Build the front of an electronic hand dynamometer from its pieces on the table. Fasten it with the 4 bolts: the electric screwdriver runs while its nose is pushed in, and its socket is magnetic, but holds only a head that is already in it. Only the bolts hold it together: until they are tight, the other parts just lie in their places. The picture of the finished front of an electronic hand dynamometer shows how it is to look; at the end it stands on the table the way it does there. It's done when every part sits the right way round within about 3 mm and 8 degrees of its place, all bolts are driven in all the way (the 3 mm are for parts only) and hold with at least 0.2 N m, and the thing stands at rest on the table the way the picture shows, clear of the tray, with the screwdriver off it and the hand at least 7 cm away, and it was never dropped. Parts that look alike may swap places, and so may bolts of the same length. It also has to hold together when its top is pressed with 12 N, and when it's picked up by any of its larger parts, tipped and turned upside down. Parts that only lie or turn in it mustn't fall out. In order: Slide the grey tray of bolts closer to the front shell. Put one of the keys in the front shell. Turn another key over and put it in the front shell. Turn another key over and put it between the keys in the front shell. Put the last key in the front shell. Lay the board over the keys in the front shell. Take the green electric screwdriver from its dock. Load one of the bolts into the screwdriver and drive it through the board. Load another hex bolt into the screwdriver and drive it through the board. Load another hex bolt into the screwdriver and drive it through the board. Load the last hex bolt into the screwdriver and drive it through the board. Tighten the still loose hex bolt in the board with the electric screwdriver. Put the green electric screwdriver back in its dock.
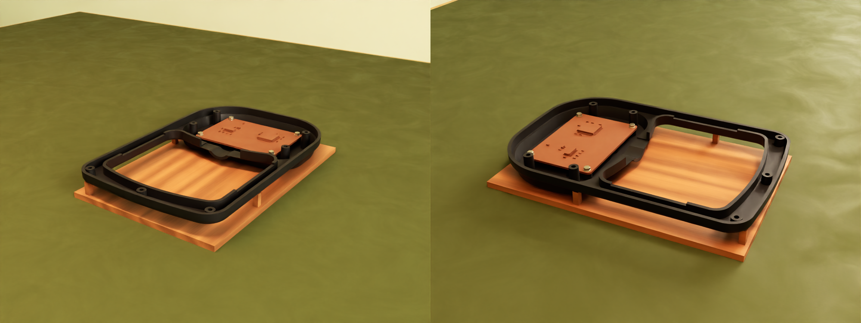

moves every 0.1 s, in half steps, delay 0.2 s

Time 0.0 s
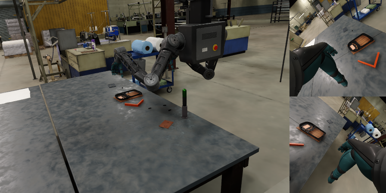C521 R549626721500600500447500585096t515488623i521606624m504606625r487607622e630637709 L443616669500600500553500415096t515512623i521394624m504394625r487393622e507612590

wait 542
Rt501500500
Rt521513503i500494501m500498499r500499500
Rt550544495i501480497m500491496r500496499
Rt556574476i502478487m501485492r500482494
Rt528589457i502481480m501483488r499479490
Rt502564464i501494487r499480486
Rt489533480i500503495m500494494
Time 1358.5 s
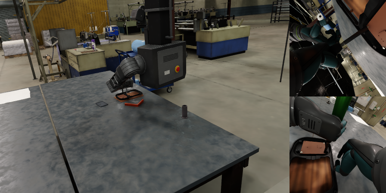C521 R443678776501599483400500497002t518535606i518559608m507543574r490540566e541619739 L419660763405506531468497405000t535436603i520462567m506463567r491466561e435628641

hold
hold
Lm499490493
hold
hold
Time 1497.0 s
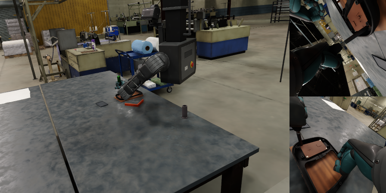C521 R457678766492598484412500548002t518535606i519559608m506544574r490541565e573623765 L417659730400505498502497400000t535436603i520462567m506463567r490465561e459636619

Lm500490492
Li501491490
L504508500
hold
hold
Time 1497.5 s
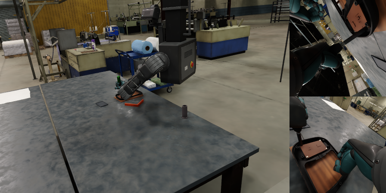C521 R457678766492598484412500548002t518535606i519559608m506544574r490541565e573623765 L417660730400506498502496400000t535436603i520462567m506463567r490465561e460636619

Lm499490492
hold
hold
hold
Lr500493493
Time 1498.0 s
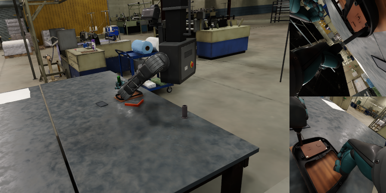C521 R457678766492598484412500548002t518535606i519559608m506544574r490541565e573623765 L417660730400506498502496400000t535436603i520462567m505463567r490465560e460636619

hold
hold
hold
Lm501490493
hold
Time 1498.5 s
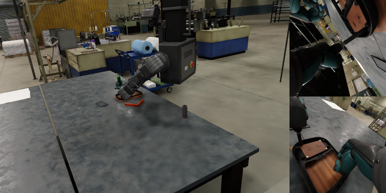C521 R457678766492598484412500548002t518535606i519559608m506544574r490541565e573623765 L417660730400506498502496400000t535436603i520462567m505463567r490465560e460636619

hold
hold
hold
hold
Li501491490
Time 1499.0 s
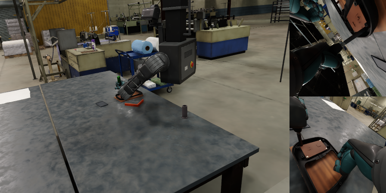C521 R457678766492598484412500548002t518535606i519559608m506544574r490541565e573623765 L417660730400505498502496400000t535436603i520462567m506463567r491465560e460636619

hold
hold
L502508500
hold
L504508500m499490492
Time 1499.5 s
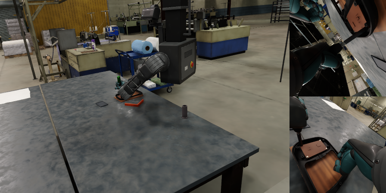C521 R457678766492598484412500548002t518535606i519559608m506544574r490541565e573623765 L417660730400505498502496400000t535436603i520462567m506463567r491465560e460636619

L504508500
hold
L502510500
hold
hold
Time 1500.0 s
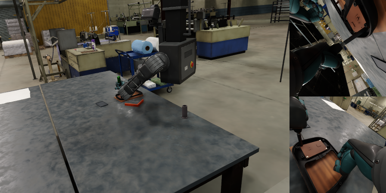C521 R457678766492598484412500548002t518535606i519559608m506544574r490541565e573623765 L417661730400506498502496400000t535436603i520462567m505463567r491465560e460636619

L504506498
hold
Lm501490493
L502508500r500492494
hold
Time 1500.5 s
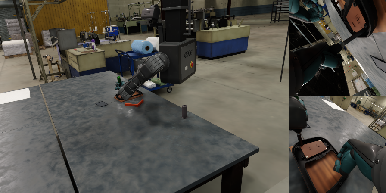C521 R457678766492598484412500548002t518535606i519559608m506544574r490541565e573623765 L417661730400506497503497400000t535436603i520462567m505463566r491465560e460636619

hold
hold
Lm500490493
Lr499493493
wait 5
Le570564491
hold
hold
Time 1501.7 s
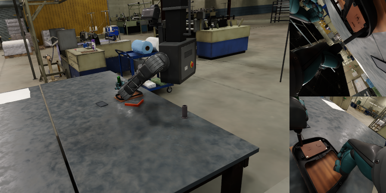C521 R457678766492598484412500548002t518535606i519559608m506544574r490541565e573623765 L417661730400506498502496400000t535436603i520462567m506463567r490465560e460636619

hold
L502504500
L504498500
L502496500502498500500
L498500500502498498500m499490493
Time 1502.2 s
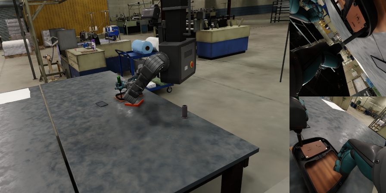C521 R456678766492598484412500548002t518535606i519559608m506544574r490541565e573623765 L417661730400506498502496400000t535436603i520462567m506463566r490465560e468644618

L490506502503500488500
L476512501501500476500
L468518500502500468500
L468520498504500466500m500490493
L472520499504500468500
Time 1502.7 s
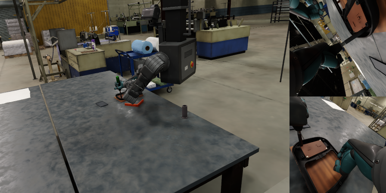C521 R457678766492598484412500548002t518535606i519559608m506544574r490541565e573623765 L415661730401514497502496400000t535436603i520462567m505463566r490465560e468644618

L478518501501498472500
L486508501501498482500
L496498502
L504486502502500500500m501490493
L508476502502500506500
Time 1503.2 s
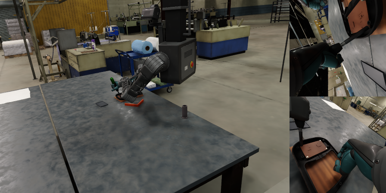C521 R457678766492598484412500548002t518535606i519559608m506544574r490541565e573623765 L408667730408538497502496400000t535436603i520462567m505463566r490465560e465641618

L512466503501500512500
L520462501501500520500
L526464501501498526500r500493493
L530468499501498528500
L528472501499500524500
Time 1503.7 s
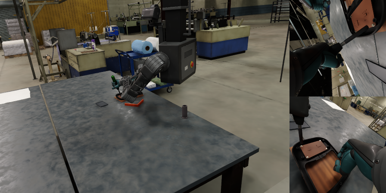C521 R457678767492598484412500548002t518535606i519559608m506544574r490541565e573623765 L411660730404529498501497400000t535436603i520462567m506463566r490465560e465642618

L522480501499500520500m499490493
L514488501499500514500
hold
hold
hold
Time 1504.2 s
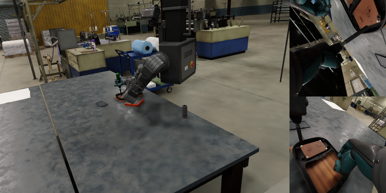C521 R457678766492598484412500548002t518535606i519559608m506544574r490541565e573623765 L417653730400509497502497400000t535436603i520462567m505463566r491465560e467643618

hold
Lr499493493
hold
hold
hold
Li500492489
hold
hold
Lm500490493
hold
hold
Li501492490
hold
hold
hold
hold
hold
hold
hold
hold
hold
hold
hold
hold
hold
hold
hold
Li501492490
hold
hold
hold
hold
hold
hold
hold
hold
hold
hold
hold
hold
Lm501490493
hold
hold
hold
hold
Lm499490493
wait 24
Lm500490494
hold
hold
hold
hold
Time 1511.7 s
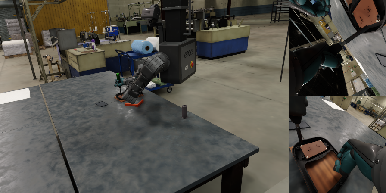C521 R457678766492598484412500548002t518535606i519559608m506544574r490541565e573623765 L417653730400508497503497400000t535436603i520462567m506463567r490465560e467643618

Lm500490493
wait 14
Lr499492494
hold
hold
hold
hold
Lm499490493
hold
hold
Lr500493493
hold
Lm500490493
hold
hold
hold
hold
hold
hold
Li501492489
hold
Lm500490493r499493492
hold
hold
hold
hold
hold
Lr499493493
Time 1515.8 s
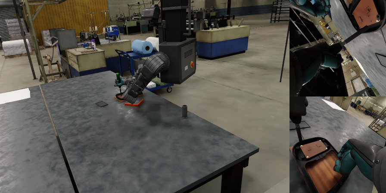C521 R457678766492598484412500548002t518535606i519559608m506544574r490541565e573623765 L417653730400508497503497400000t535436603i520462567m505463566r491465560e467643618

Lm501490493
hold
hold
Lm500490493
hold
hold
Lm499490493
hold
hold
hold
Lr500492493
hold
Li501491490
hold
hold
hold
hold
Lr499492494
hold
Lm500490493
hold
hold
hold
hold
hold
Lr499493493
hold
hold
Li500492490
hold
hold
hold
Lr500493493
hold
hold
hold
Li501492489
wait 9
Li501492490
hold
L508498504500500500500r499493493e498496504
L523498513
L539498522500500502500
L555500531500500504500
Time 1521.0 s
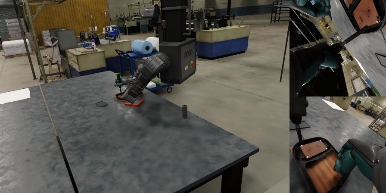C521 R457678766492598484412500548002t518535606i519559608m506544574r490541565e573623765 L418653731400508497503497400000t535436603i520462567m505463566r490465560e467643618

L559502533
L549504526502500502500e519498529
L533508518e505492520
L516516507e495490512
L506516502
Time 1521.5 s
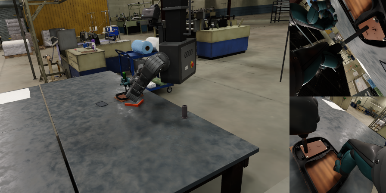C521 R457679767492598484412500548002t518535606i519559608m506544574r490541565e573623765 L431654738400504497503497400000t535436603i520462567m505463566r490465560e472643625

hold
hold
hold
hold
hold
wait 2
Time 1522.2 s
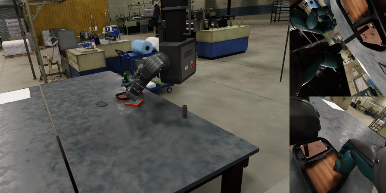C521 R457678766492598484412500548002t518535606i519559608m506544574r490541565e573623765 L432656738400504497503497400000t535436603i520462567m506463567r490465560e472642626

hold
hold
hold
hold
hold
hold
hold
hold
hold
hold
hold
hold
hold
hold
Lr500493493
hold
hold
hold
hold
hold
hold
hold
hold
hold
hold
hold
hold
hold
Lr499493493
hold
hold
hold
Lm500490494
hold
hold
hold
Lm500490493
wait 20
Lm499490493
hold
hold
hold
Lm500490493
hold
hold
hold
hold
hold
hold
Lm500490493
hold
hold
hold
hold
hold
hold
hold
hold
hold
hold
hold
hold
hold
Lr500493493
hold
hold
hold
hold
hold
hold
hold
hold
hold
Lr499493493
hold
hold
hold
Lm501490493
hold
Lm500490493
hold
hold
hold
hold
hold
hold
hold
hold
hold
hold
hold
hold
hold
hold
hold
Lm499490493
hold
hold
hold
hold
hold
Lm500490493
hold
hold
hold
hold
hold
hold
hold
hold
hold
hold
hold
L500504500e494496502
L498508500
L498508500e490492504
L498506500
L498504500e492492504
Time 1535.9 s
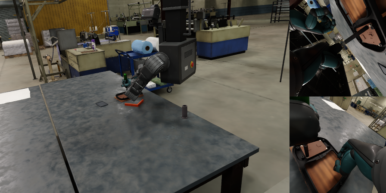C521 R457679766492598484412500548002t518535606i519559608m506544574r490541565e573623765 L432657738400504497503497400000t535436603i520462567m505463566r490465560e471642626

L498506500
Lm501490493
hold
hold
Lm500490493
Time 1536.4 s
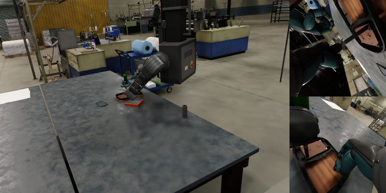C521 R457678767492598484412500548002t518535606i519559608m506544574r490541565e573623765 L431659738400504497503498400000t535436603i520462567m506463566r490465560e470640627

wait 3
Lm499490493
L500500500
L500506502
L500514502
L500518500
L502514498
L502512496
L502510498
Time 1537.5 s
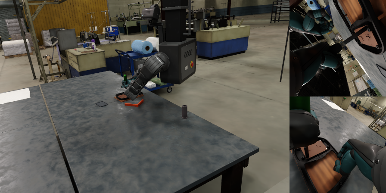C521 R457678767492598484412500548002t518535606i519559608m506544574r490541565e573623765 L431660738400505498502498400000t535436603i520462567m505463566r490465560e470640627

R502500500
hold
hold
L502508500r500492493
hold
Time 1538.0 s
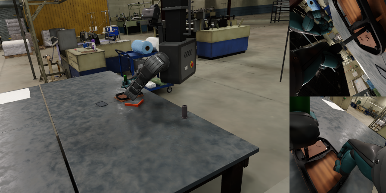C521 R457678767492598484412500548002t518535606i519559608m506544574r490541565e573623765 L431661738400506498502498400000t535436603i520462567m505463566r490465560e470640627

L500508500
L500508498m501490493
hold
L500508496
hold
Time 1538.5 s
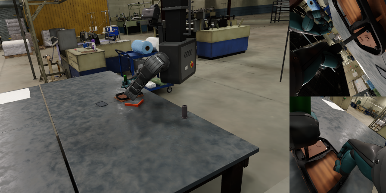C521 R457678767492598484412500548002t518535606i519559608m506544574r490541565e573623765 L431661738400506498502497400000t535436603i520462567m505463566r491465560e470640627

L502508496
hold
L502508498
hold
L502510500m500490494
